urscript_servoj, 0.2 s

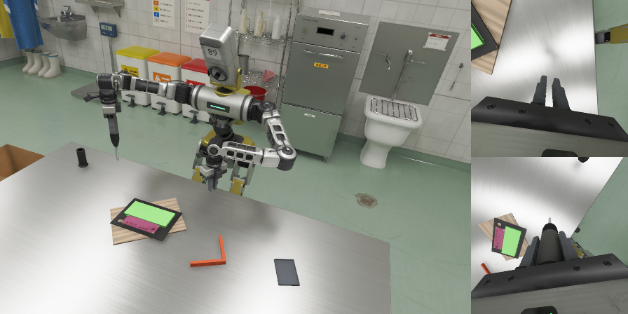R joints 109 64 -87 94 -80 109 -96, 429 -358 298, 0 0 -100, -79 -61 0, 37. L joints 74 36 -80 113 -101 95 -46, 386 111 109, 0 0 -100, -86 51 0, 13. Torso joints 367. Base. Camera 1423 541 986, -80 -26 -53, -36 93 9
servoj([1.9019, 1.1254, -1.5234, 1.6375, -1.3944, 1.9041, -1.6810]) # right
rq_move(168) # right
servoj([1.2946, 0.6369, -1.3989, 1.9719, -1.7683, 1.6583, -0.8038]) # left
rq_move(226) # left
set_torso([0.367])
set_base([0.000, 0.000, 0.0000])

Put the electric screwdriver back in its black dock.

servoj([1.8982, 1.0880, -1.5198, 1.6164, -1.3927, 1.9016, -1.6868]) # right
rq_move(191) # right
servoj([1.2902, 0.6647, -1.3952, 1.9923, -1.7676, 1.6568, -0.7943]) # left
set_base([0.000, 0.000, -0.0679])
